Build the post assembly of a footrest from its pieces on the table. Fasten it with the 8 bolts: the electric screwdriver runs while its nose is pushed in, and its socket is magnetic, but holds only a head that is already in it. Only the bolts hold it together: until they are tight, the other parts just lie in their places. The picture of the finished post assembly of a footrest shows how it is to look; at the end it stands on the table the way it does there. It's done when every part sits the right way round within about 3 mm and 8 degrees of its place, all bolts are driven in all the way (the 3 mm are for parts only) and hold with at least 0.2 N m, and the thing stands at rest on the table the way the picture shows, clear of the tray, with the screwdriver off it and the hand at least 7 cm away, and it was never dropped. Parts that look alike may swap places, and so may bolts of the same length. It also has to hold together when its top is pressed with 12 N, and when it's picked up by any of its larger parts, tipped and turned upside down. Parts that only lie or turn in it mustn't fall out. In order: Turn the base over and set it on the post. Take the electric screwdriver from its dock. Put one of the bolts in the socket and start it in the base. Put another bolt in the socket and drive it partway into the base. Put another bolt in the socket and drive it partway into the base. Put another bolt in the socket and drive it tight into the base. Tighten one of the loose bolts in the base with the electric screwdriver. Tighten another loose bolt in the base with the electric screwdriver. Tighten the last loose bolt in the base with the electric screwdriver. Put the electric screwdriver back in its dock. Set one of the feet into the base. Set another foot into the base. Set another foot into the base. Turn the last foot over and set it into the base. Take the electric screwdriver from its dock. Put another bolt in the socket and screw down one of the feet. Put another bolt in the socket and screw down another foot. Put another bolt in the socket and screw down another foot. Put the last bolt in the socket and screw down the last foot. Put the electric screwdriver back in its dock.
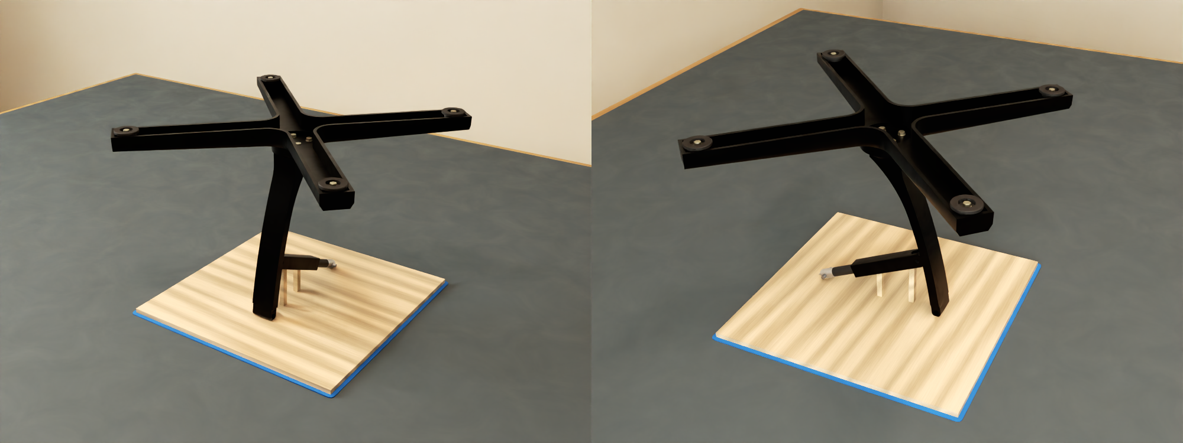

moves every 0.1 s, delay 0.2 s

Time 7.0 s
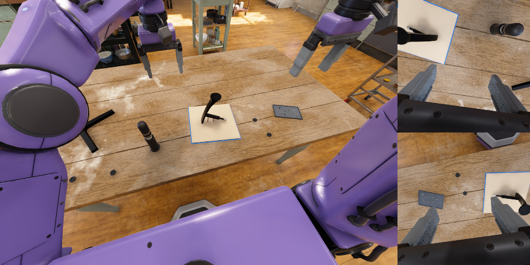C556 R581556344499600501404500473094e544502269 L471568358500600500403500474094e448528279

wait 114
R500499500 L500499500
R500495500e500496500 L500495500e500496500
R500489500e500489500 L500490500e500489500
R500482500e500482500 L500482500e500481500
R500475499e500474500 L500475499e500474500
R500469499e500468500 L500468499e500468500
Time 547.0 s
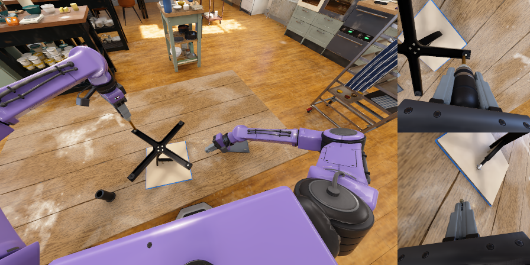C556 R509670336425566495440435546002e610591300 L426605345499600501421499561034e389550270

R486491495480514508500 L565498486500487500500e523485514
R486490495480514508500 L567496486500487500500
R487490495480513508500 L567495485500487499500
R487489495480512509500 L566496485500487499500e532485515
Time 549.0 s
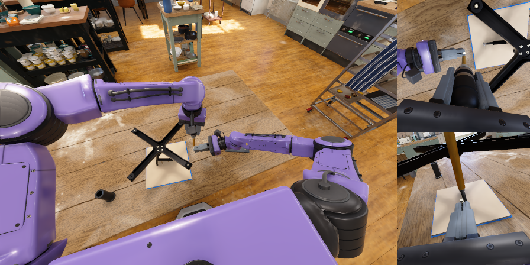C556 R494657331405529492491500600002e608599298 L494619331499600500402499518034e426542287

hold
hold
hold
hold
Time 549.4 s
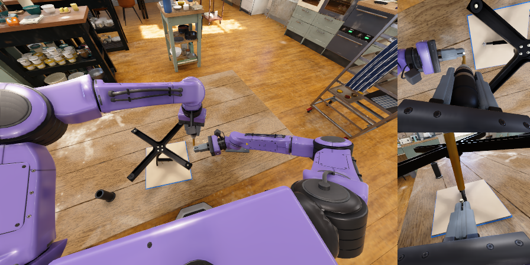C556 R494657331405529492491500600002e608599298 L494619331499600500402499518034e426542287

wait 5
L500502499
L499507497
L499511496
L499512496
L499510497
L499508498
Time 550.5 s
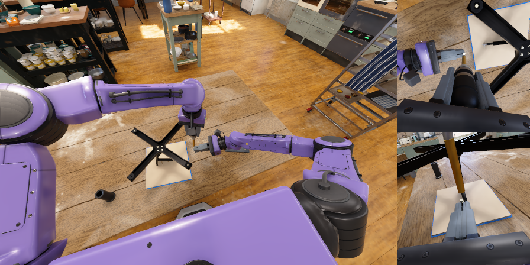C556 R494657331405529492491500600002e608599298 L494622330499600500402499518034e426543287

L500506498
L500504499
L500503499
hold
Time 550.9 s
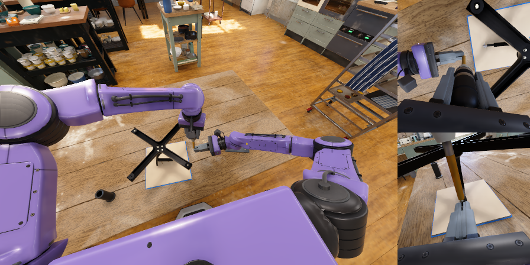C556 R494657331405529492491500600002e608599298 L494625330499600500402499518034e426544287

hold
hold
R500498500500500501500
hold
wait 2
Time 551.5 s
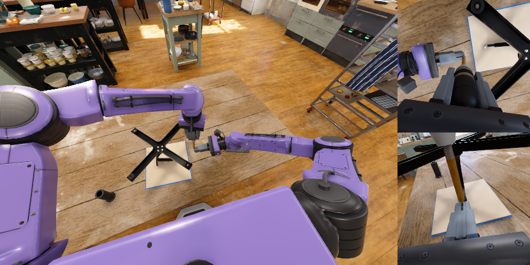C556 R494657331405529492491500600002e608599298 L494625330499600500402499518034e425544287

hold
L499500500500501500500
L499500500500511500500e495508502
L499500500500523500500
L499501499500534500500
L499501499500539500500e492516504
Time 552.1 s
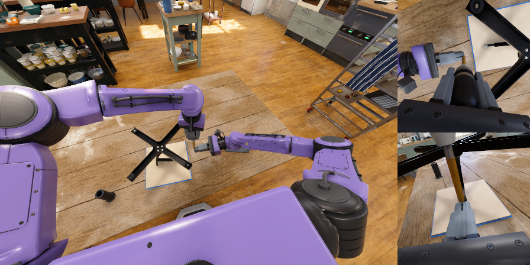C556 R494657331405529492491500600002e608599298 L493625330500600501403500523034e424545288

L500500499500540500500
L500500500500540500500
L500500500500541501500e495517504
L500500500500541500500
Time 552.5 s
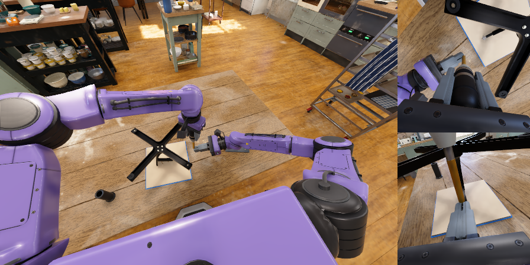C556 R494657331405529492491500600001e608599298 L493625329500600501421500561034e422550289

L500500500500541500500
L499499500500540500500e495516503
L499499500500540500500
L500499500500539500500
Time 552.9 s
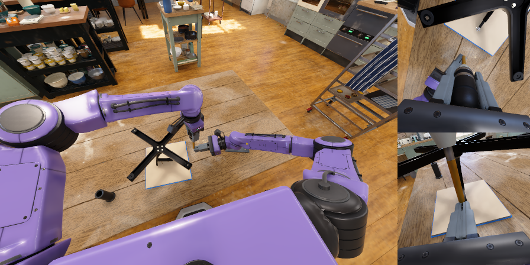C556 R494657331405529492491500600001e608599298 L493626329500600501456500590034e420555290

L500500500500529500500
L500499499500517500500
hold
L500499499
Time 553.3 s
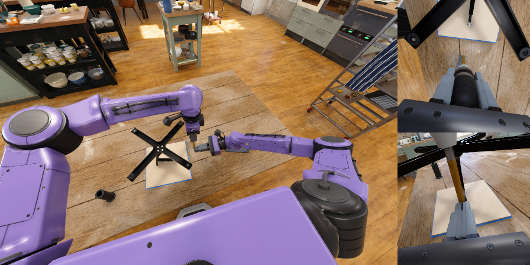C556 R494657331405529492491500600001e608599298 L493626330501600500493500600034e419559290

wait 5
L500500500
hold
L500501500
R500500499500500500514
R500500499500500500511
